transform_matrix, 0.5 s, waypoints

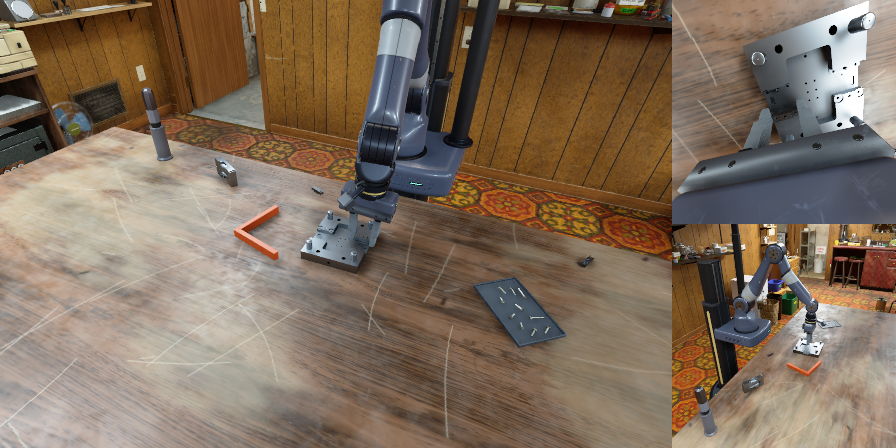R 478 43 790, 1 -8 -100, 4 -100 8, 37. Base. Camera 1108 249 1318, -74 -32 -60, -41 91 2
matrix: 0.999 0.043 0.006 0.478 0.044 -0.996 -0.080 0.043 0.002 0.080 -0.997 0.790; gripper: 0.037
base: 0.000 0.000 0.000

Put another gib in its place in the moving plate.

matrix: 0.999 0.043 0.001 0.479 0.043 -0.999 -0.012 0.042 0.000 0.012 -1.000 0.788; gripper: 0.000
